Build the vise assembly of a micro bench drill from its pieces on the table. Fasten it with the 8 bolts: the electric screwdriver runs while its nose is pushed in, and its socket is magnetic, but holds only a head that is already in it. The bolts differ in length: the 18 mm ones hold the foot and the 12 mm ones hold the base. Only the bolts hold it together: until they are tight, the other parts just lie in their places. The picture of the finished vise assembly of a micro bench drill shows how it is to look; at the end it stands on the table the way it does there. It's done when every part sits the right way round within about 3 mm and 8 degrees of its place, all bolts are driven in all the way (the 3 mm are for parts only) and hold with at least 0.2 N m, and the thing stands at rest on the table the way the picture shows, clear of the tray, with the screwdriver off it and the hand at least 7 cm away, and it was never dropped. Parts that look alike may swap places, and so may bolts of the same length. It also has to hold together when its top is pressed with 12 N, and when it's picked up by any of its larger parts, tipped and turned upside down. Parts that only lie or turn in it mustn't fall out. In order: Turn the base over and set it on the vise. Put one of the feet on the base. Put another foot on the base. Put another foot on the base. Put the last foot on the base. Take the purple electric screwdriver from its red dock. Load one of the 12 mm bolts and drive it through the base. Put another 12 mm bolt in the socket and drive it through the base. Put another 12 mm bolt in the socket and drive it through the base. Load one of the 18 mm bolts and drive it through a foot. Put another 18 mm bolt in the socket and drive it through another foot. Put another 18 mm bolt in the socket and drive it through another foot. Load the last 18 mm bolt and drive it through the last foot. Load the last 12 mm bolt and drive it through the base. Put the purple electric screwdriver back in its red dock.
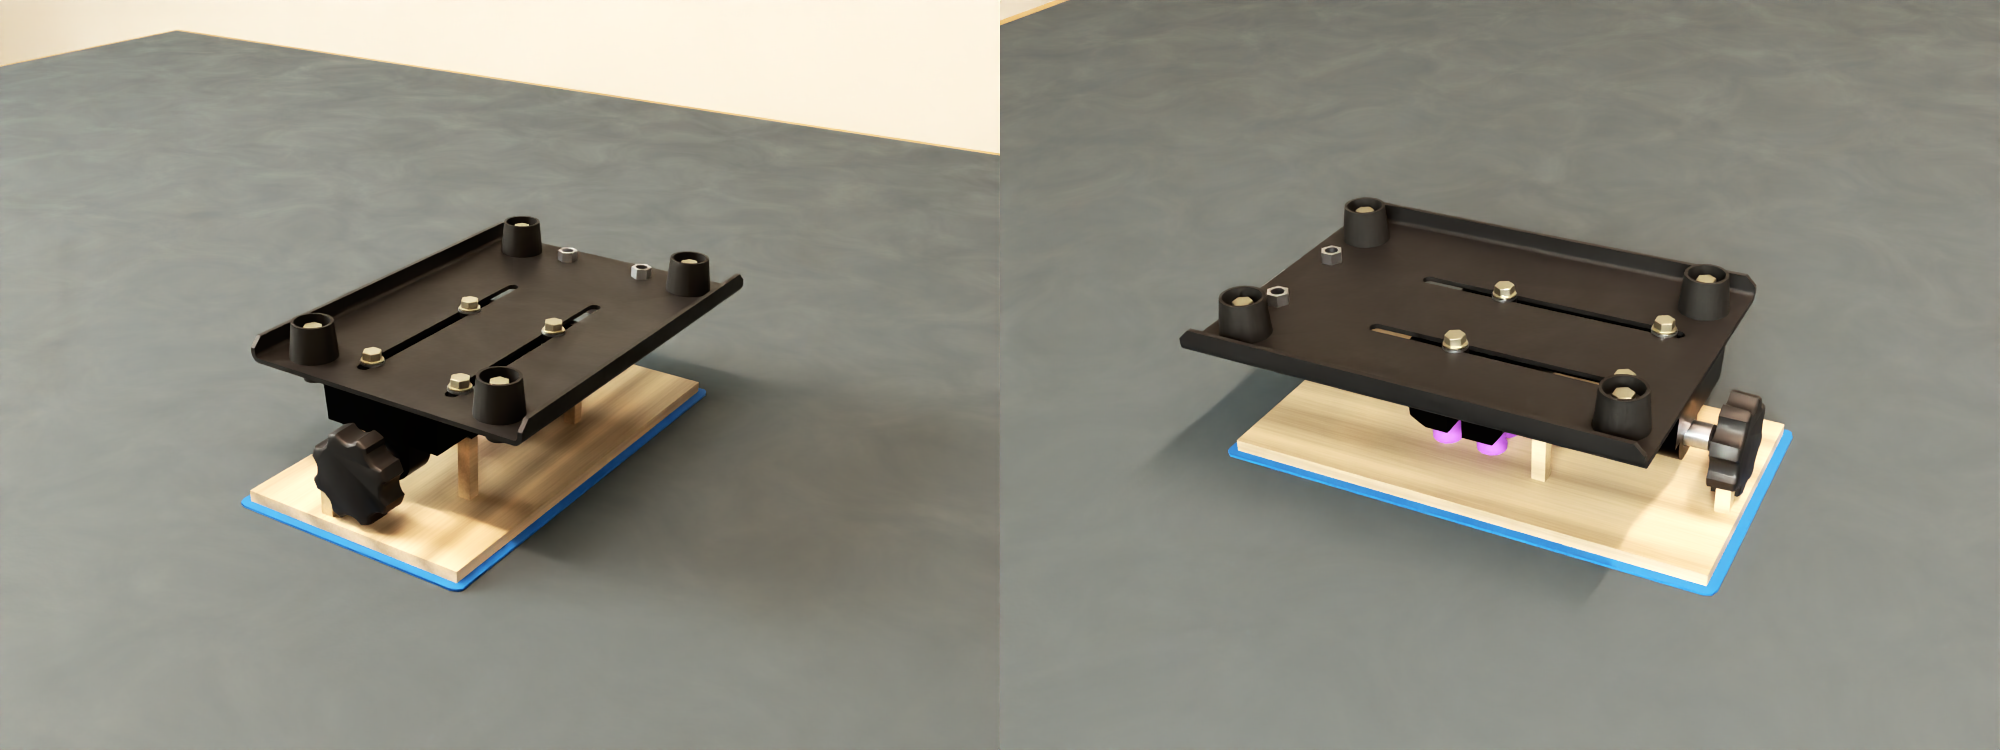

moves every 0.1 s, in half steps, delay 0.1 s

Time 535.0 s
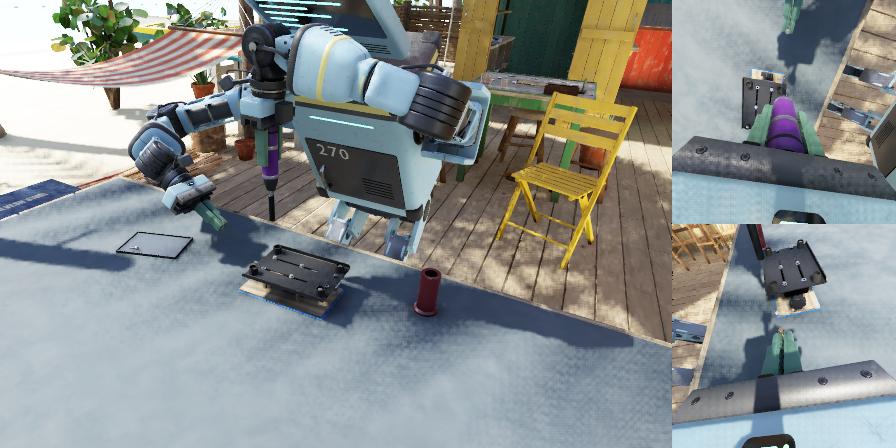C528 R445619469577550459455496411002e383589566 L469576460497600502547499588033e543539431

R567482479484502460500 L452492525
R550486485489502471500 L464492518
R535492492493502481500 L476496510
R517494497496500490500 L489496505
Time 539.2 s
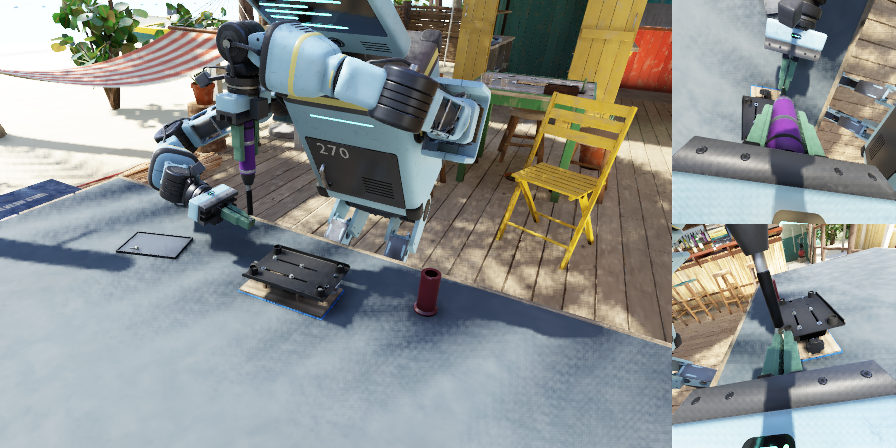C528 R459615465586521454453500412002e388602563 L459577465497600502547500588033e531539438

L501506502
L500506500
L500504500
L502504499
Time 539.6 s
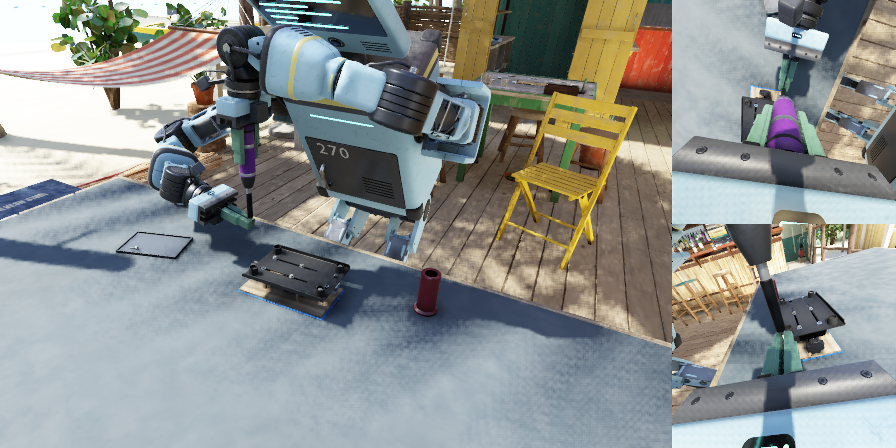C528 R459615465586521454453500412002e388602563 L458578465497600502547500588033e531539437

L503506501
R500496500499500498500 L500508500
L500508500
L500510500
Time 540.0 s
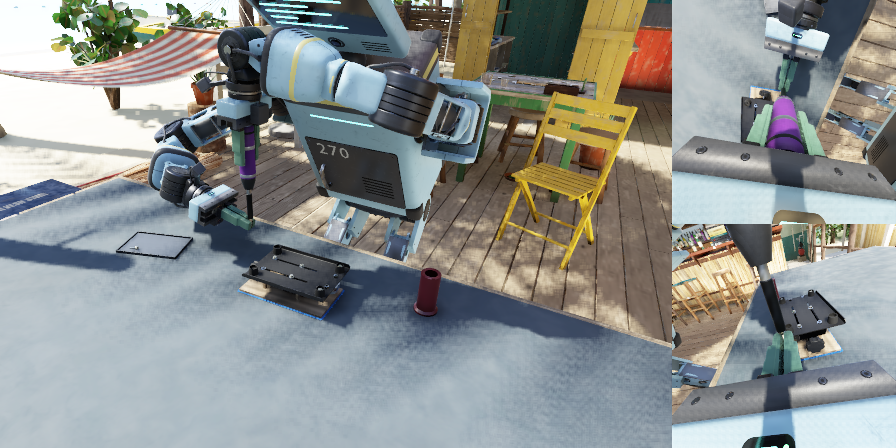C528 R459615465586521454453500412002e388601563 L459579465497600502547500588033e531540437

hold
hold
hold
hold
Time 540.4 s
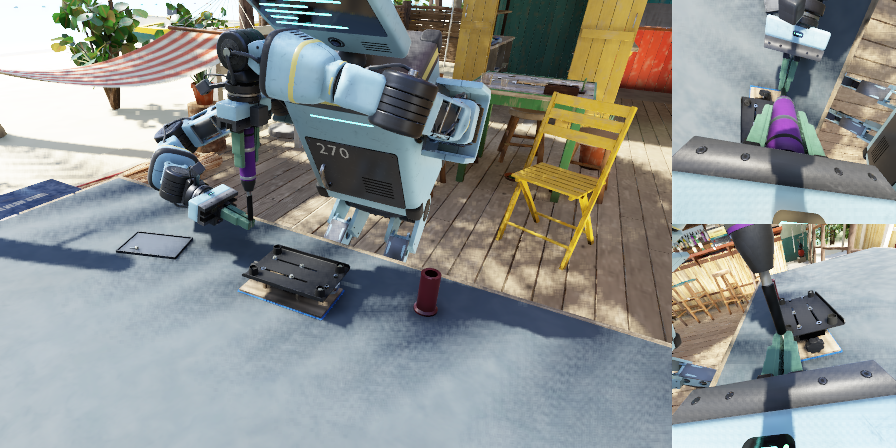C528 R459615465586521454453500412002e388602564 L459580465497600502547500588033e531540437

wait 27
R500498500500500500514
R500498500500500500508
L500500500
L500496500
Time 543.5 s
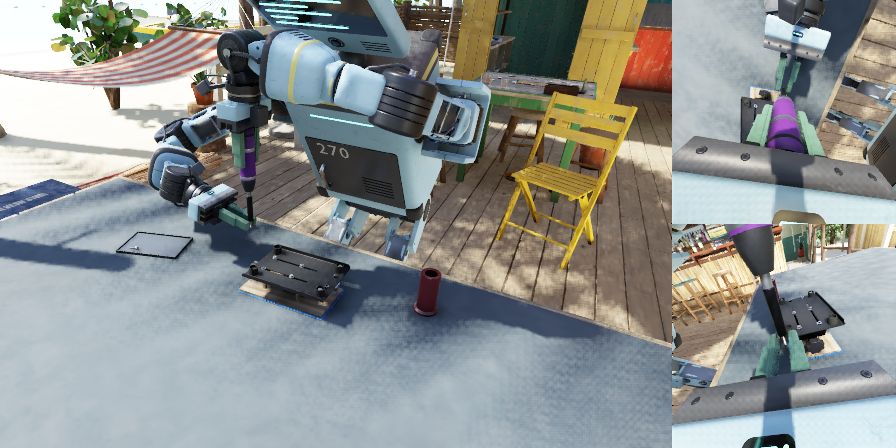C528 R459615465586521454453500412011e388601563 L459580465497600502547500588033e531541437

hold
L500494500
hold
hold
L503496498
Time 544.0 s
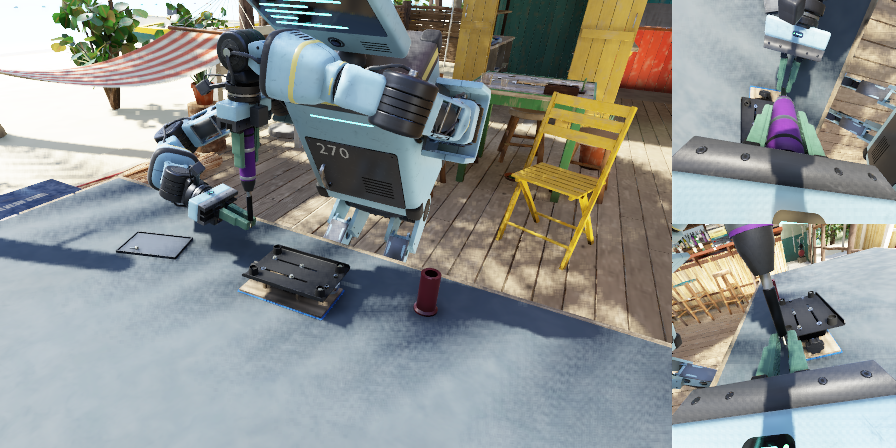C528 R459615465586521454453500412012e388601563 L459580465497600502547500588033e531540437

L520492487e521492489
R497500502 L535490469
R478502509499500503500 L528490440
R451508516503500512500 L515496415
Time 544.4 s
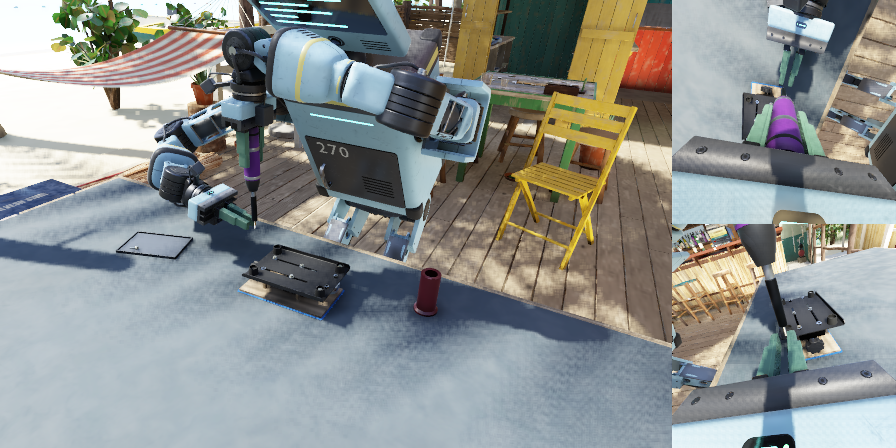C528 R459615465586521454453500412010e388601564 L462579462497600502547500588033e535540434

R422516516510498531500 L504498405
R403524511516496551500 L501502412e516504492
R393526511521494563500 L502508428
R389526511523494566500 L502514447
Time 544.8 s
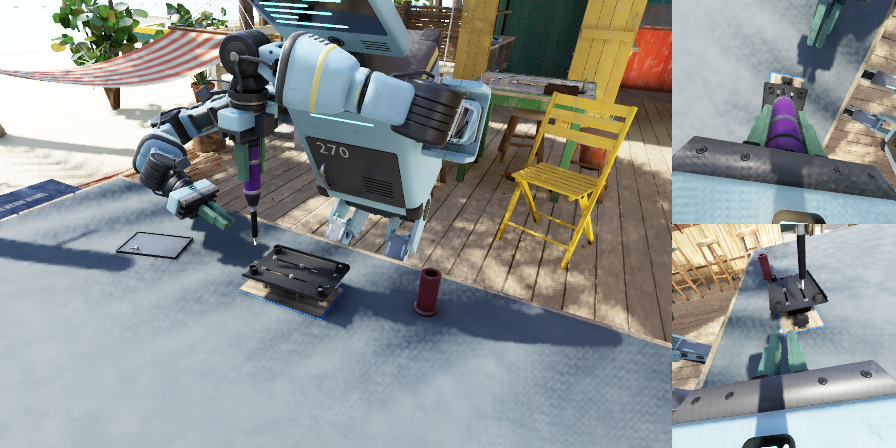C528 R443618468580543457455495411010e384592567 L464579442497600503547499588033e540542431

R386522510523494566500 L501522471
R384522511524492565503e491460468 L499526491
R383520512526490564500 L500514500
R384518514528488563497
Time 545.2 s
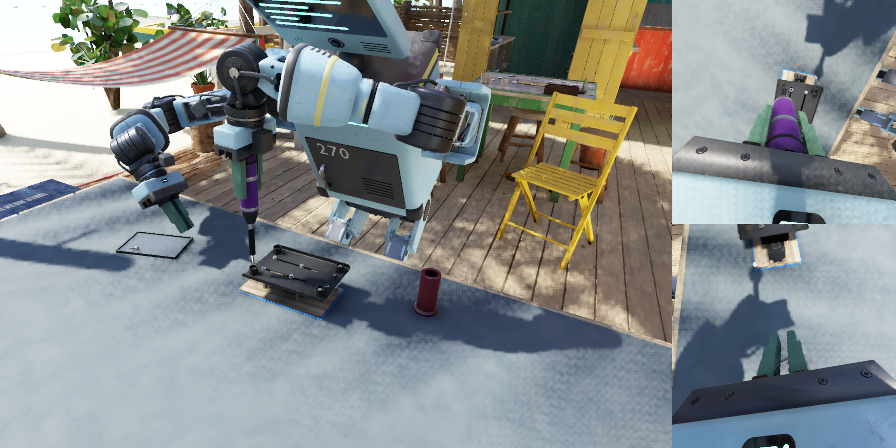C528 R418623470551582472463491408012e382582563 L464584435497600502547499588033e541545430

R389518515527488561500
R395516514526490557500
R415522511523490547500
R439528508517492534500e503494475
